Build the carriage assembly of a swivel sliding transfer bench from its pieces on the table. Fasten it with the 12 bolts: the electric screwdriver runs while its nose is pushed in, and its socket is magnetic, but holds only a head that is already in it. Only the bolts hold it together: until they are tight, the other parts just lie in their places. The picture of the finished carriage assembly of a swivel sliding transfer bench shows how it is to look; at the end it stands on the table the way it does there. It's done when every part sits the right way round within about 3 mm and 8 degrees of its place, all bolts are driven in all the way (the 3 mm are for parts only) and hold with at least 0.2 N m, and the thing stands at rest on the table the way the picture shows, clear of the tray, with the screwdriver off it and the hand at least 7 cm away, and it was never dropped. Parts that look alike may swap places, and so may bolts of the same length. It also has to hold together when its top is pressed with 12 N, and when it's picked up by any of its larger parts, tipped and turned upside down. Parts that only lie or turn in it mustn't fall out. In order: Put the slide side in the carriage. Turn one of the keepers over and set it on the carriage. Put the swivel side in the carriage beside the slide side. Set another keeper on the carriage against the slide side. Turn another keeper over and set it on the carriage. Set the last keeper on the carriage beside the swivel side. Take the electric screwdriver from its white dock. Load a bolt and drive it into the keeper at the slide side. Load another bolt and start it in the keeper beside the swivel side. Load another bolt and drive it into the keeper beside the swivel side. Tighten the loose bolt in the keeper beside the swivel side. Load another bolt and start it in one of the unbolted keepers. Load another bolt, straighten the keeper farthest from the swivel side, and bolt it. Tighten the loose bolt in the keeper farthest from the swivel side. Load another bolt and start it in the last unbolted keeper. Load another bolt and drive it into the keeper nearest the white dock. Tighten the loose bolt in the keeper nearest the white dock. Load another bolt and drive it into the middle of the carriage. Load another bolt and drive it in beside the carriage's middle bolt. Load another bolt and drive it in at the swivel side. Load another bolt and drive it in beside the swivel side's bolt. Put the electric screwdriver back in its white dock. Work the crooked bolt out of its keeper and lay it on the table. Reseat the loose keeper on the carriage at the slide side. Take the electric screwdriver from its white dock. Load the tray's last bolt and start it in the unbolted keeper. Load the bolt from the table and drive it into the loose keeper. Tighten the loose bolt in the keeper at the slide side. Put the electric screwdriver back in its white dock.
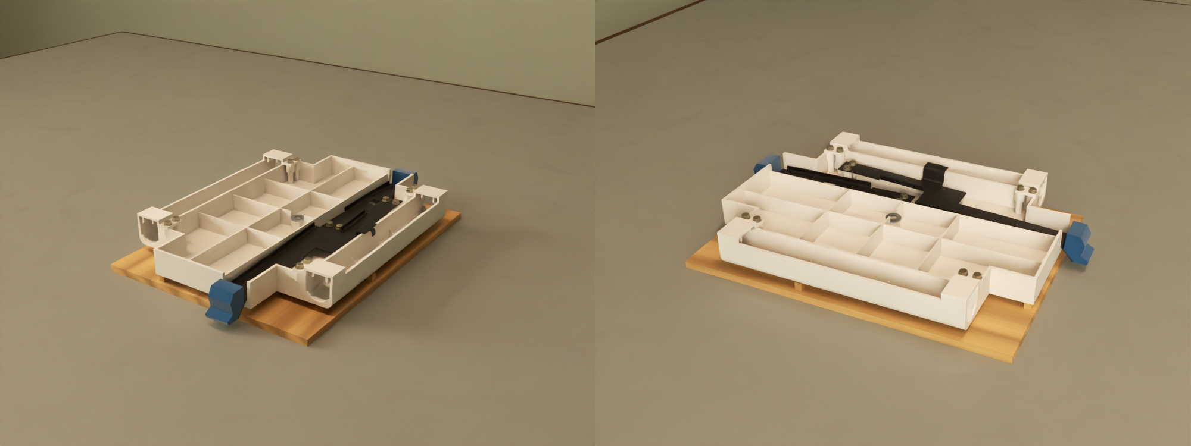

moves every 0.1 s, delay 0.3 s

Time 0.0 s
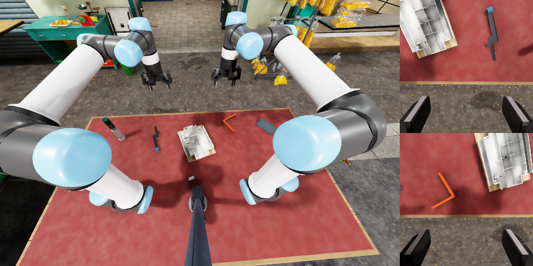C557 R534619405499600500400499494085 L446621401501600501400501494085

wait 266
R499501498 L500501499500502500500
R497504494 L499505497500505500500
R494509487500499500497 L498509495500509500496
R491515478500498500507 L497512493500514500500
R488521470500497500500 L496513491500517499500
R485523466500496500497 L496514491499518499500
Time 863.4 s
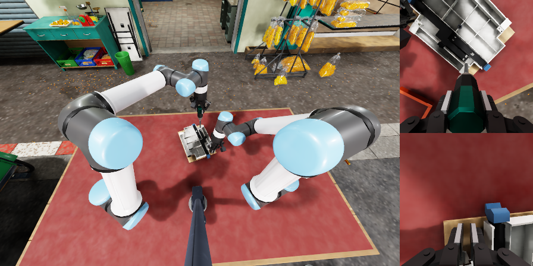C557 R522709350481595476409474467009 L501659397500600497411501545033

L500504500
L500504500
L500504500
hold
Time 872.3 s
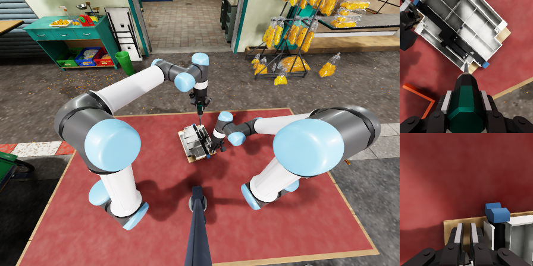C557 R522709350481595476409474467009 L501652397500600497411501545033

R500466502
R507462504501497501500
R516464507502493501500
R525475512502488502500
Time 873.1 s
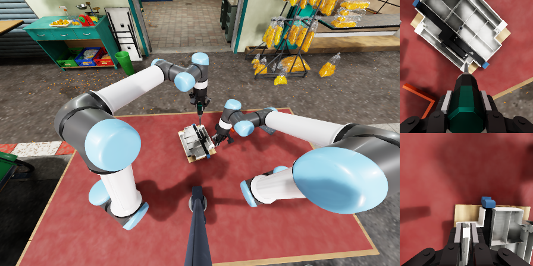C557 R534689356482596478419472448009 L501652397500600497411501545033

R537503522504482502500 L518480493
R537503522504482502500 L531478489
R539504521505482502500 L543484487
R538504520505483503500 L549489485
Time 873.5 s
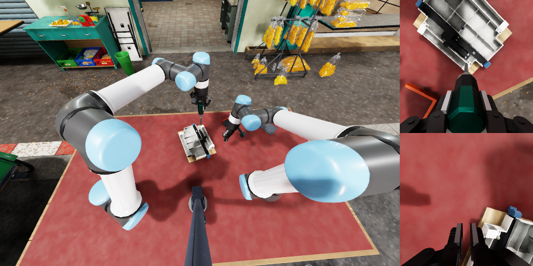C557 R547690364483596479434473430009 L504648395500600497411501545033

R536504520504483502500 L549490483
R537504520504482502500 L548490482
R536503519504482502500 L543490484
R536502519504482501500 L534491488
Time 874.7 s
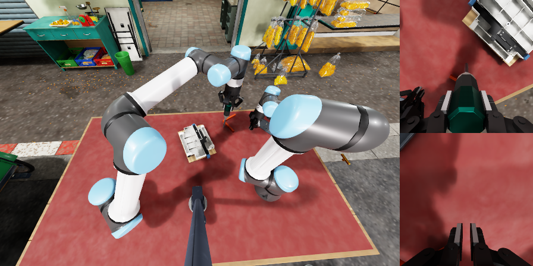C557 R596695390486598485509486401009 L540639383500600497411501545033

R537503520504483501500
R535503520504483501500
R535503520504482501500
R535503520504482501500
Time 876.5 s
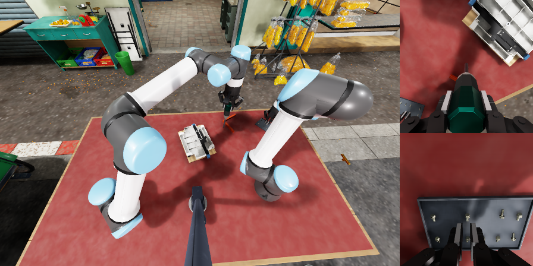C557 R632708410488599490566500424009 L540639383500600497411501545033

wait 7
R500501500500499500500
R500503499500498500500
R500505498500498500500
R500506499
R500506500
R500505500
R500503500
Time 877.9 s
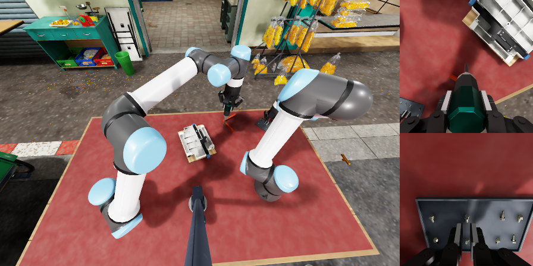C557 R632709410488599490567500426009 L540639383500600497411501545033

R500503500
R500504500500500500497
hold
R500504499500500501494
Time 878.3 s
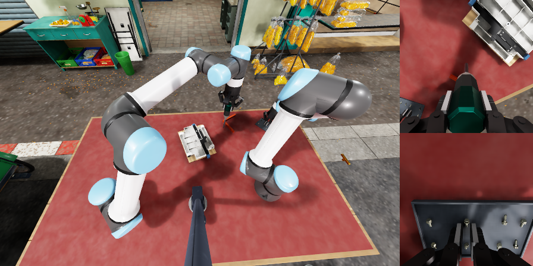C557 R632711410488599490567500426009 L540639383500600497411501545033

hold
hold
R499503500
hold
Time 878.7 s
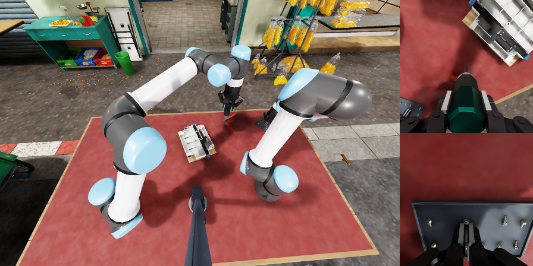C557 R633711410488599490567501426002 L540639383500600497411501545033

hold
hold
R500503499
hold
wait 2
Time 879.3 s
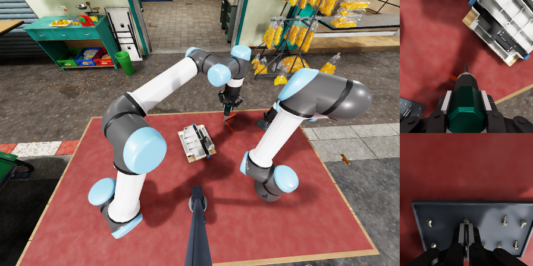C557 R633711410488599490567501426002 L540639383500600497411501545033

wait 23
R500501499
R500495500
R499485500
R498473500499502499500
R494471499497505499500
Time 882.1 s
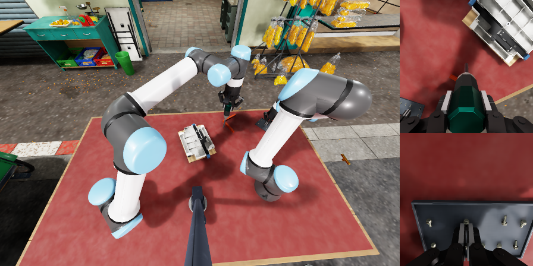C557 R633710410488599490567501426002 L540639383500600497411501545033

R488477499494510499500
R484487498492514499500
R482493498491516498500
R481497497491516498500
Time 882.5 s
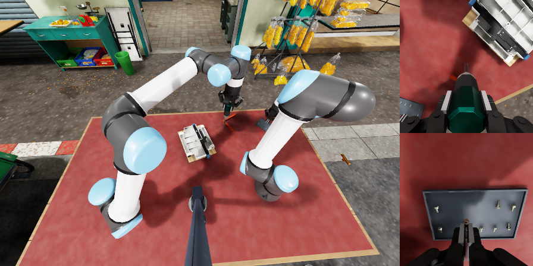C557 R631700410488599488563498422002 L540639383500600497411501545033

R482498496491516498500
R482498496491516499500
R483498497492515499500
R482498497492515498500
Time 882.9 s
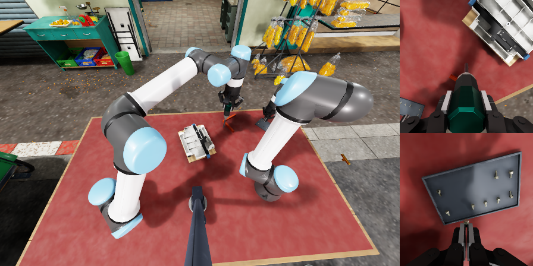C557 R622697408487596477539483410002 L540639383500600497411501545033

R482498496491516498500
R482499496491516498500
R481499496491515497500
R482499497491515497500
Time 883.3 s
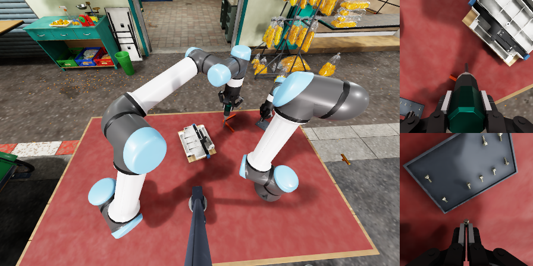C557 R614696407483593468517471406002 L540639383500600497411501545033

R482498497491515496500
R483498497490515496500
R482498497490514496500
R482498496490514496500
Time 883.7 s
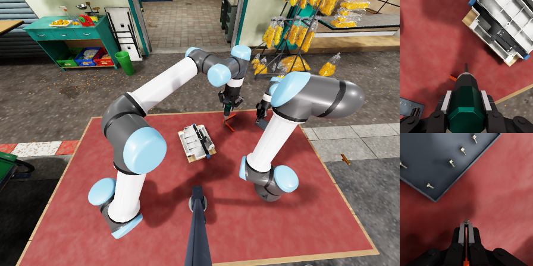C557 R606696405479589460493458410002 L540639383500600497411501545033

R482498496491514495500
R482497496490514494500
R482498496490514494500
R482499496490514495500
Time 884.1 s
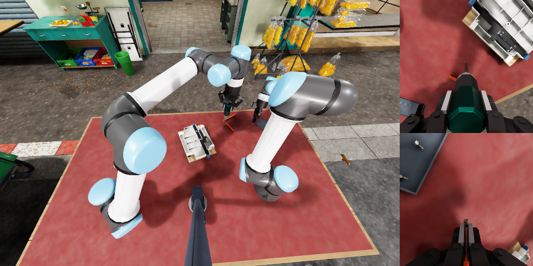C557 R599695404476585453473447419002 L540639383500600497411501545033

R481498497489513494500
R482497497489513494500
R482498496490513494500
R482499497490512493500
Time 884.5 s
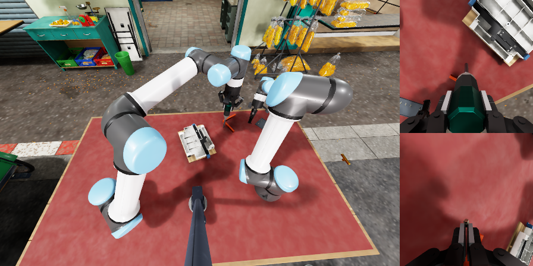C557 R589694402473578444450439438002 L540639383500600497411501545033

R482499497489512492500
R481498497488512492500
R482498497489512493500
R482498497489511492500
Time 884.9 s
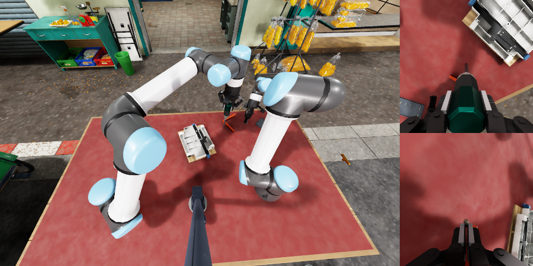C557 R582693401471573438435437457002 L540639383500600497411501545033

R482498498489511491500
R482498498489511491500
R482499496488511491500
R483499496488510491500
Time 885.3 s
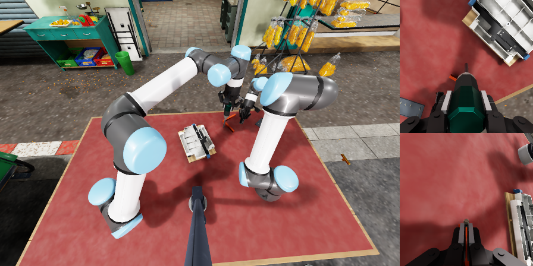C557 R574692399468566432422441480002 L540639383500600497411501545033

R483498497488509491500
R482498497489509491500
R482499497488509490500
R482499497488509490500
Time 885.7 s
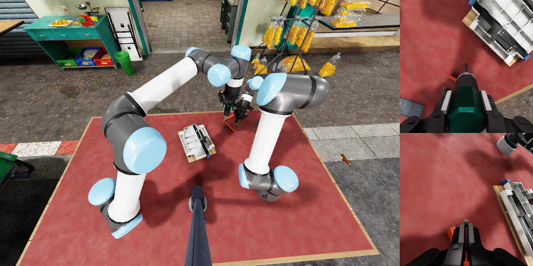C557 R566691398466558426412452503002 L540639383500600497411501545033

R482499497488509490500
R482499497488509490500
R482499496488509490500
R482498495488508490500
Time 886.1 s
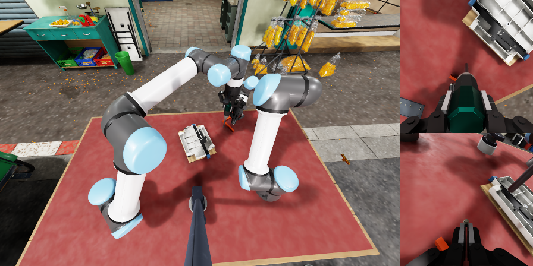C557 R557691397463549421408470524002 L540639383500600497411501545033

R481498494488508491500
R479499489489508492500
R480499481492506494500
R484499477496503497500
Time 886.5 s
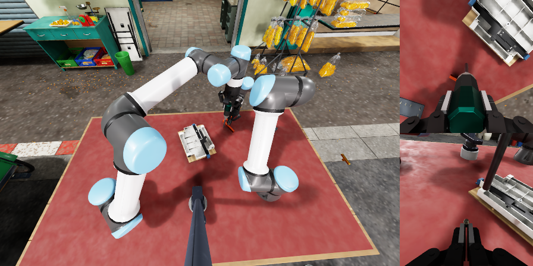C557 R550690395461541418408488538002 L540639383500600497411501545033

R488499480
R493500487
R497500495
R500500499
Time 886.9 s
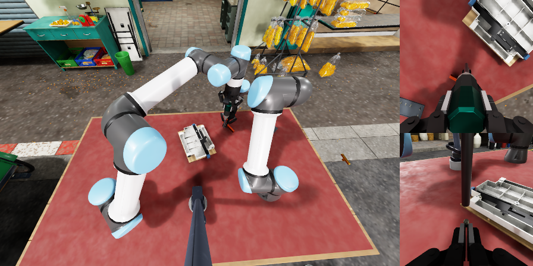C557 R542690386458535416411499545002 L540639383500600497411501545033

hold
hold
R500500500500500499500
hold
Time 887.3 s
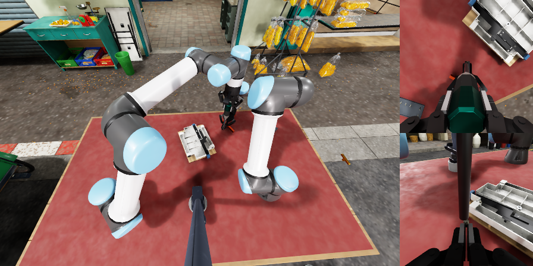C557 R541690384457535417411499545002 L540639383500600497411501545033

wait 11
L500500500
L498503499
L497505498
R500499500 L498502498
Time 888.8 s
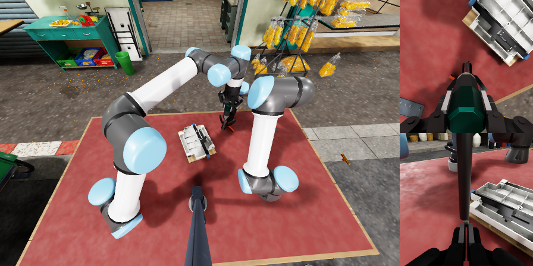C557 R541690384458536417411500545002 L540639383500600497411501545033

hold
hold
hold
L499500500
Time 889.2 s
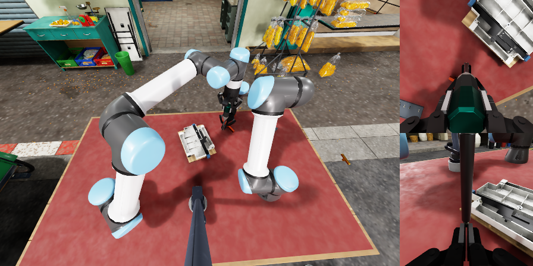C557 R541690384458535417411500545002 L539640382500600497411501545033

hold
hold
hold
L500500500
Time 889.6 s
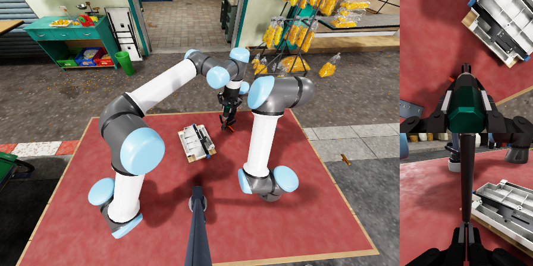C557 R541690384458535417411500545002 L539641382500600497411501545033

hold
hold
hold
L500500500
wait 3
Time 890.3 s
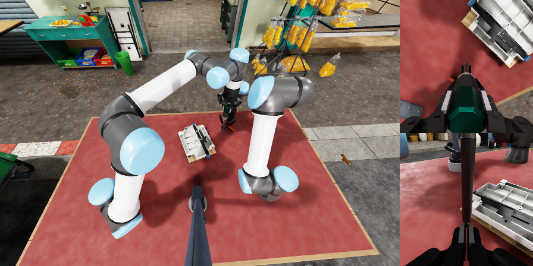C557 R541690384458535417411500545002 L539641382500600497411501545033

L500500500
L500500500500498500500
L500500500500491500500
L500500500500485500500
L500500500500482500500
L500499500500482500500
